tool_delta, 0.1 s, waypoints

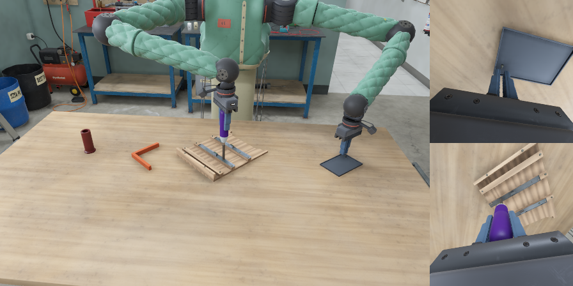R 37 574 1059, -2 100 -1, -41 0 91, 33. L 543 732 1122, 0 100 0, -83 0 -55, 8. Base. Camera 760, 0 53 85, 100 0 0

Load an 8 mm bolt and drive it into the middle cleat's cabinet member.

R500500498500499500467 L500500500500500500501 B500499500
